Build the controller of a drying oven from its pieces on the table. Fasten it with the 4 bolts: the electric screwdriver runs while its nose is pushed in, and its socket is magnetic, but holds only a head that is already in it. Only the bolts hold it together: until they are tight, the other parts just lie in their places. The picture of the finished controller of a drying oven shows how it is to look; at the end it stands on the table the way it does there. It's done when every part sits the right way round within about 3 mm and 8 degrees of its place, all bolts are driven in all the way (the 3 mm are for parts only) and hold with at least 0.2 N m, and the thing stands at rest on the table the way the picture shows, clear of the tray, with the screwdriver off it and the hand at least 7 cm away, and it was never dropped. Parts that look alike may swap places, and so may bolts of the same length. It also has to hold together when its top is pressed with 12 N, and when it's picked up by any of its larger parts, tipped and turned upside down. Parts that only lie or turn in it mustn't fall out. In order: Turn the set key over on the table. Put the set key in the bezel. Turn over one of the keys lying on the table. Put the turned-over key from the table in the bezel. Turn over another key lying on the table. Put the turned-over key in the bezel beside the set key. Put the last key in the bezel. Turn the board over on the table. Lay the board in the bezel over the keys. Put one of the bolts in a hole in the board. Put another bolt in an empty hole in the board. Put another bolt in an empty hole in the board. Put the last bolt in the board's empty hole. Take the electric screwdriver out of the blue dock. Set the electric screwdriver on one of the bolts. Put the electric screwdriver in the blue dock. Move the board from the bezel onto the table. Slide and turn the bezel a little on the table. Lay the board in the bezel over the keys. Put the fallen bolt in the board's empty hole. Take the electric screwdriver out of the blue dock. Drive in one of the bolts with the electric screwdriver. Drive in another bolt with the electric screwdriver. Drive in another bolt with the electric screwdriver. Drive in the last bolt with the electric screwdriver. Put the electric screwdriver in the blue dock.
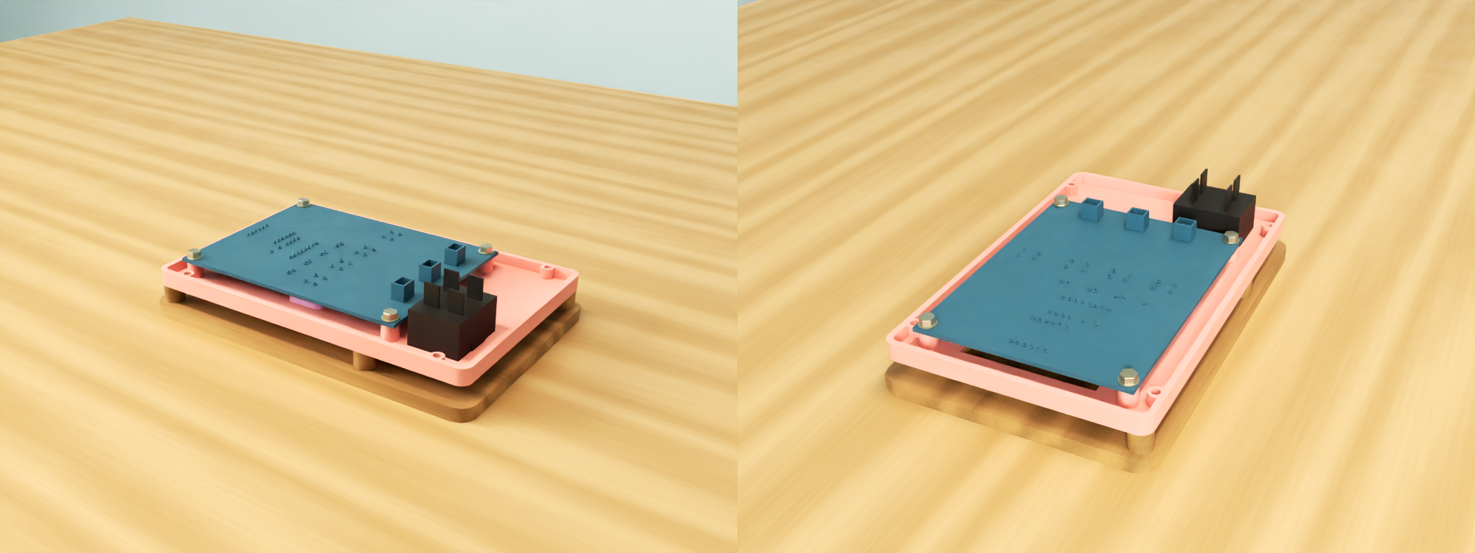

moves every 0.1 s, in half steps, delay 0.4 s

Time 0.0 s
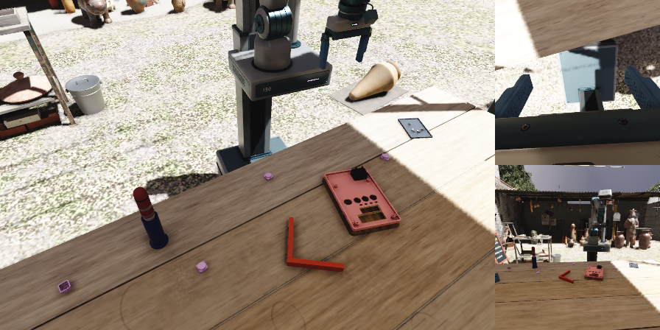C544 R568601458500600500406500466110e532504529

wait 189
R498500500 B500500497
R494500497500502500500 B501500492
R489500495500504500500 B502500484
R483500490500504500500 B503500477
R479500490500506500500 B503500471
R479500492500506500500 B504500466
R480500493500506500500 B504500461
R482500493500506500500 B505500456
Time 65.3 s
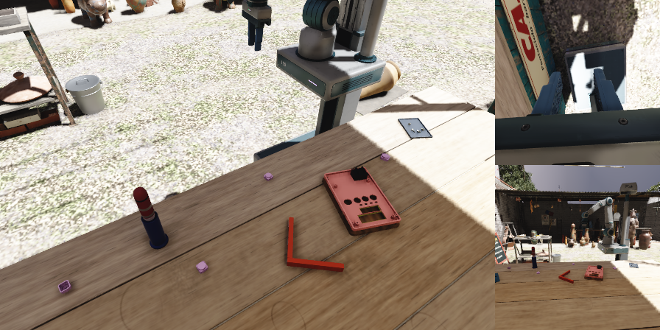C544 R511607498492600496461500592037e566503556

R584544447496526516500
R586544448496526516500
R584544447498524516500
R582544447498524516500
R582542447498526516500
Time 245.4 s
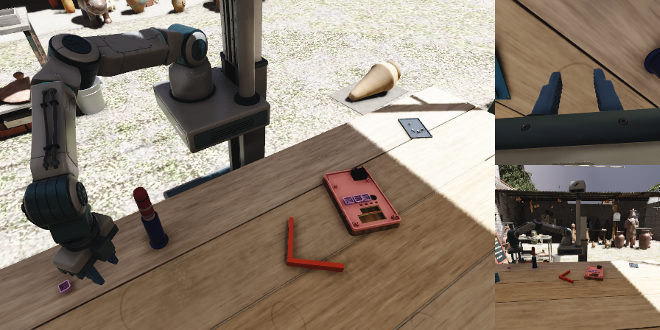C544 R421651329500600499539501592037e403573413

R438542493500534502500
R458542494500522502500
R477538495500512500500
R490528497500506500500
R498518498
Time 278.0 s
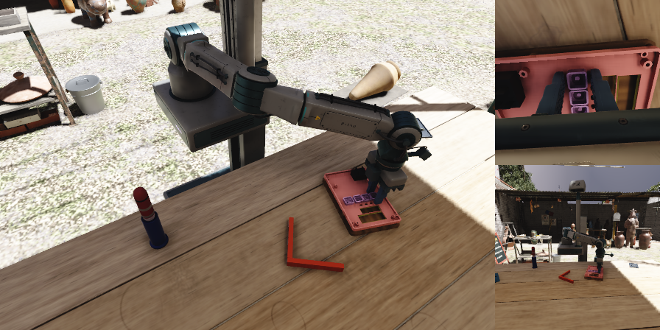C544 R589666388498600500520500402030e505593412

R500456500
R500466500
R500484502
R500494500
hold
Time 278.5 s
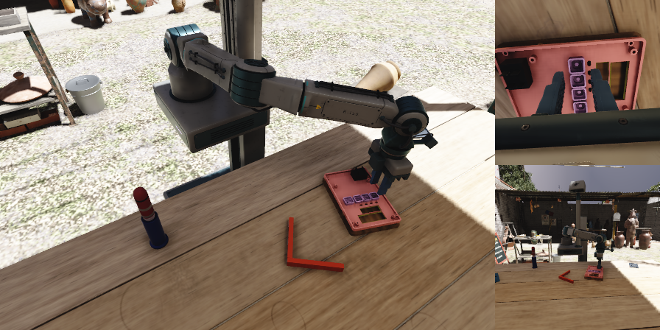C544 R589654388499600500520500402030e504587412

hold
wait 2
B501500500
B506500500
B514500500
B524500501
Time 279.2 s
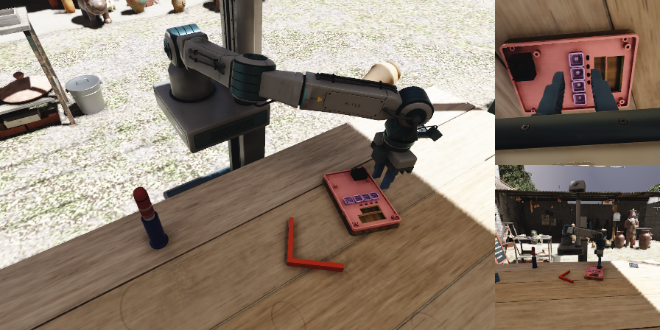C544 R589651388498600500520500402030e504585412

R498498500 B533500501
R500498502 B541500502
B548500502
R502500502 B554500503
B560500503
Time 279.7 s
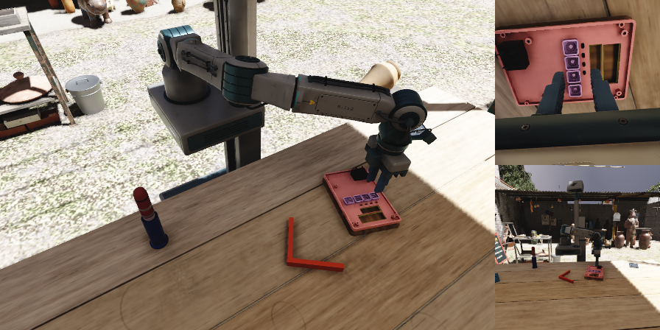C544 R581651383498600500520500402030e496585408

R500500502 B564500503
B568500503
B570500503
B571500503
B571500503
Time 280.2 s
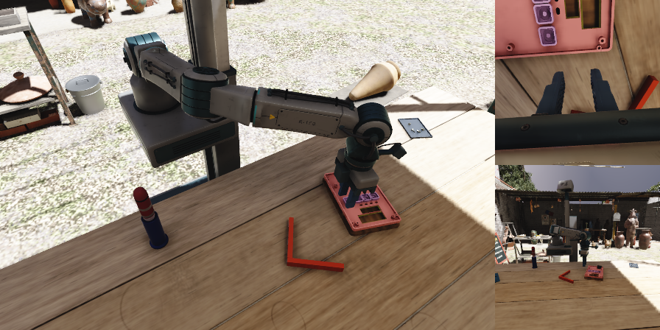C544 R557651370498600500521500402030e472585393

B570500503
B567500502
B563500502
R500500500 B559500502
B553500502
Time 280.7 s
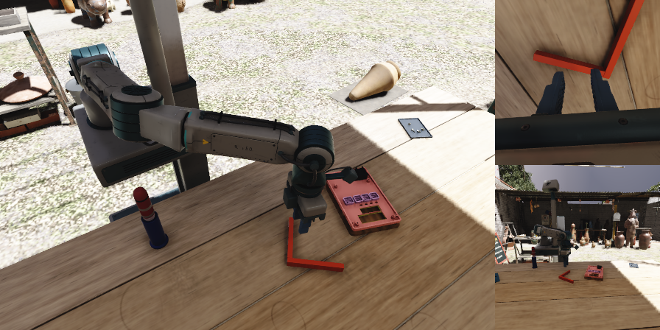C544 R528651353498600500522500402030e446585378

B546500502
B538500501
B530500501
R500500500 B521500501
R500500498 B512500501
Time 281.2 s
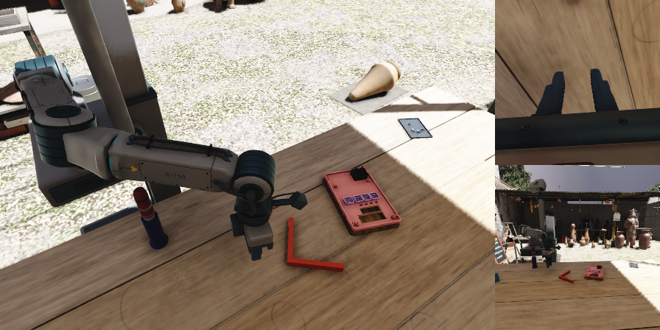C544 R500651336499600500522500403030e415585358

R498500498
hold
hold
R498498498
R498498498500502500500
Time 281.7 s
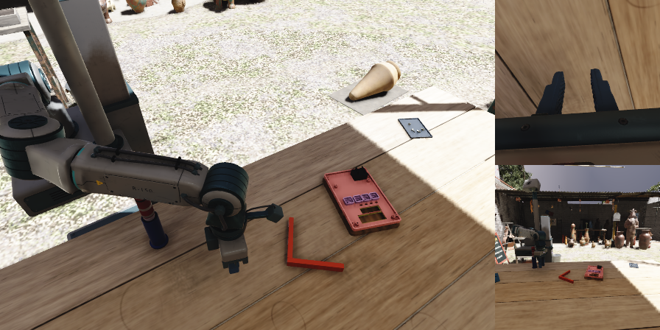C544 R492651331498600500523500403030e407585353

hold
hold
hold
hold
R500500502
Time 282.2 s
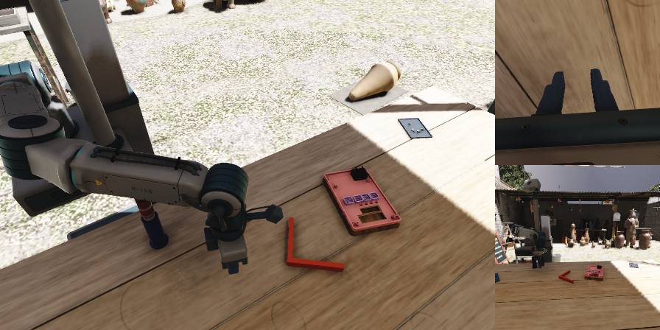C544 R492651331498600500522500402030e407585353

R500500500
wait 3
R498498500500500500540
R491498494500502500540
R480500486500504500538
R464500471500510500500
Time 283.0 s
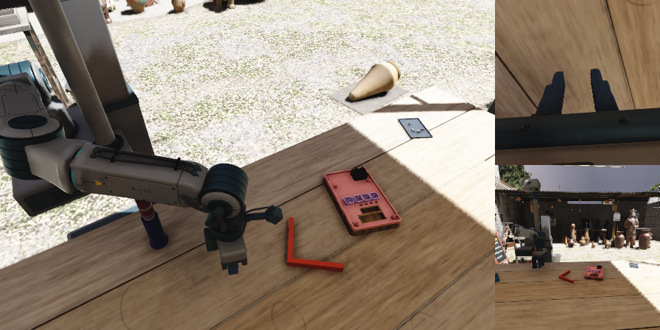C544 R492651331498600500522500402030e407585353

R449498456500514502500
R433498442500518502500e446496470
R423500432500520502500
R419500427500522502500
R421498427500522502500
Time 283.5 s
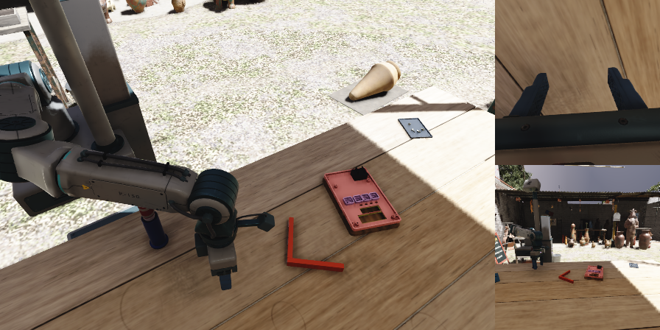C544 R486651326498600500517500401070e403584351

R425498430500522502500e449502479
R425498430500522502500
R423498430502522502500
R421496429502522502500
R419498431500522502500e458506486
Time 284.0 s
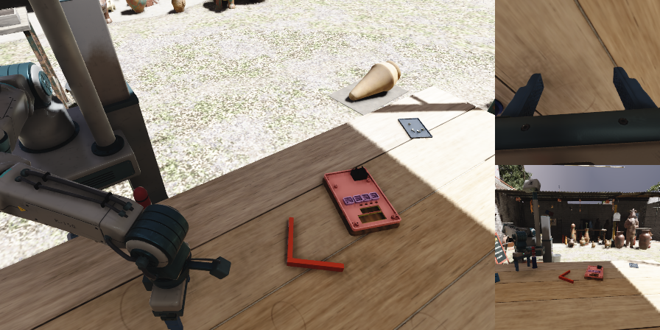C544 R464651306496600500496500400083e385583342

R420504433500520502500
R422514436500520502500
R426522438500520502500
R434536446500518502500
R449548456500514502500
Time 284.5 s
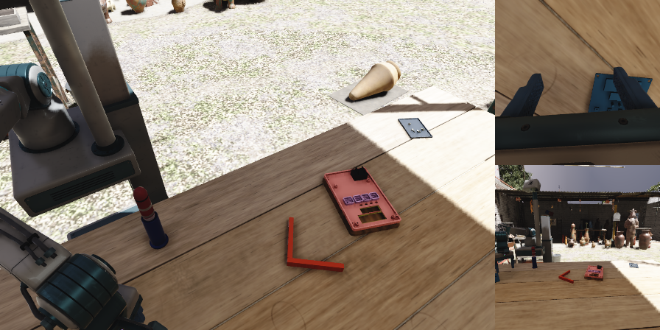C544 R445650289495600501478500403083e376583339

R467548470500508502500
R481540480500504500500e501534496
R492528490
R496520497
R500510500
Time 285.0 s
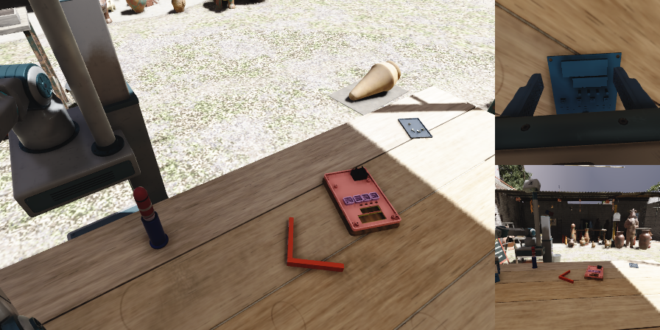C544 R427661274494600503462500407083e371590337

hold
hold
hold
hold
hold
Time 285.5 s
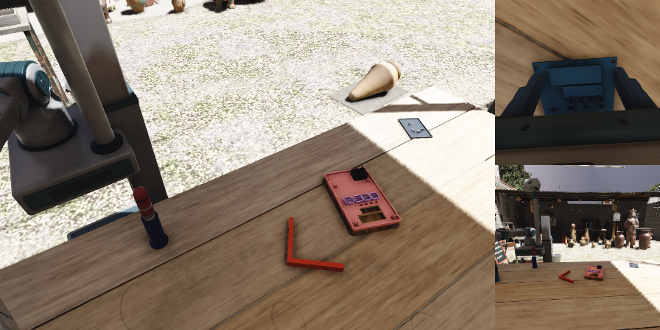C544 R426665273494600503462500408083e371594337

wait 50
R498502502500502500500
R495506503
R495510505
R495514505
R495516505500502500500
R495516505
R495514505
R497512504
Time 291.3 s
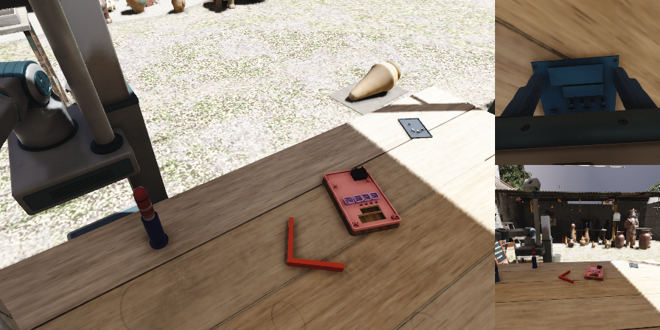C544 R425667274494600503461500408083e369594336

R498508502
hold
hold
R500500500500500500460
R500500500500500500460
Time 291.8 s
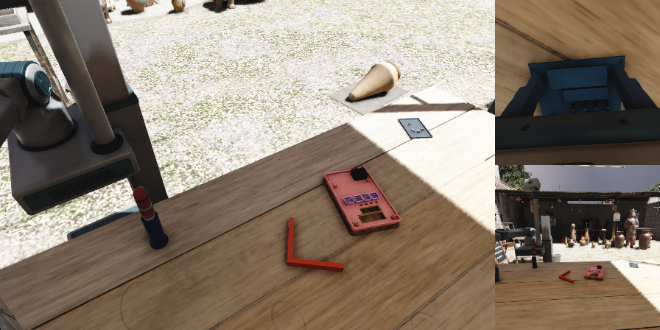C544 R424671275494600503460500408083e367595336

R500500500500500500460
R500500500500500500490
R500500500500500500490
R500500500500500500490
hold
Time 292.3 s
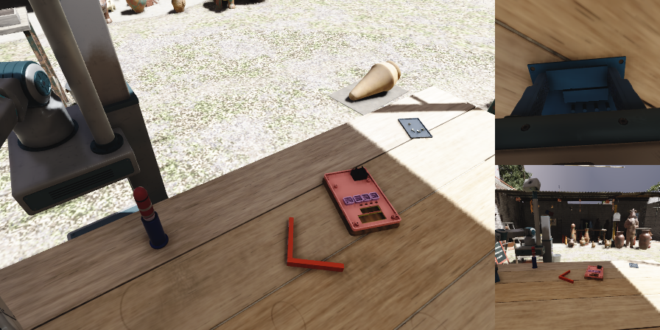C544 R424671275494600503460500408068e368595336

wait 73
R498496500
R498490500
R498476500
R500460500
R500444500
R500430502
R500428502e500468502
R500432502
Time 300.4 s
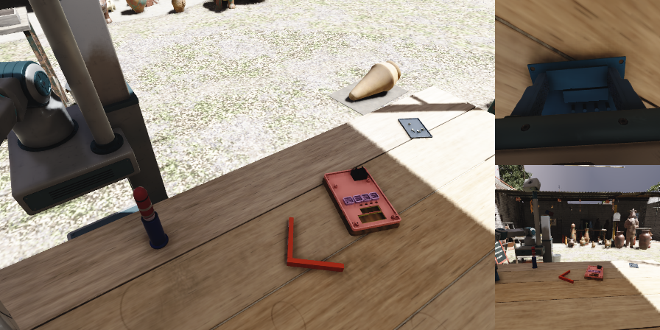C544 R424666274494600503460500408068e367593336

R500446500
R500460498
R502480500
hold
hold
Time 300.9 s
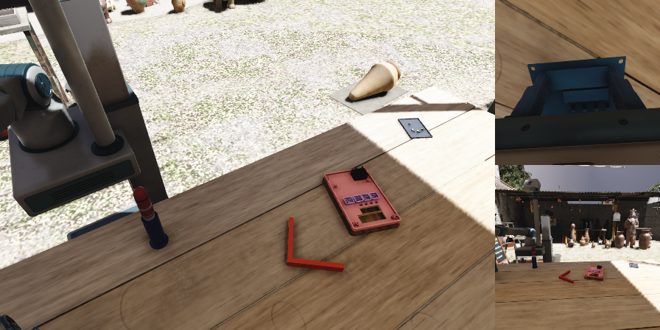C544 R424649274494600503460500408068e366584337

hold
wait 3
B497500500
B492500500
B486500500
B481500500
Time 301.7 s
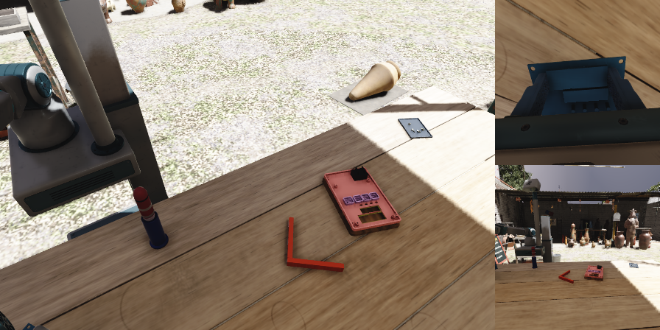C544 R424646274494600503460500408068e367583337

B475500499
R498498500 B470500499
B464500499
B459500499
B455500499
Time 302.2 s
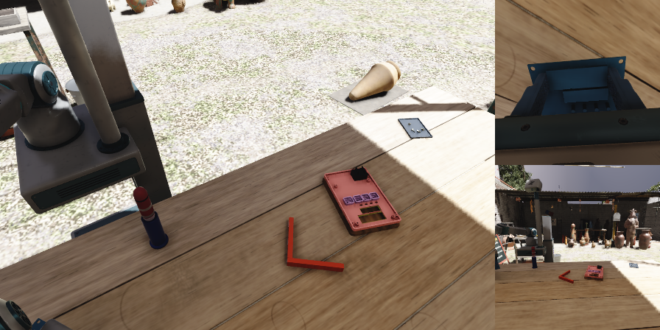C544 R429647277494600503460500408068e372583340

R500500502 B451500499
R498500502 B446500498
B442500498
R500498500 B439500498
B436500498
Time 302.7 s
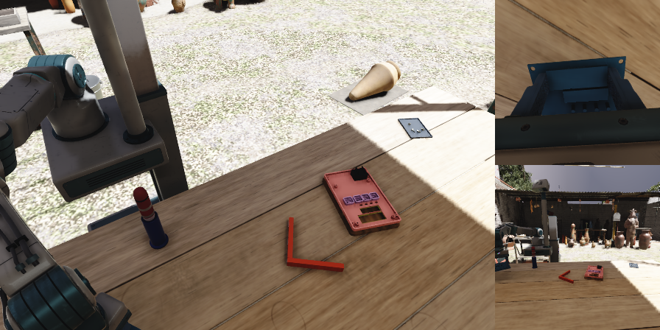C544 R447646288494600503460500408068e392583353

B432500498
B430500498
B428500498
B427500498
B425500498
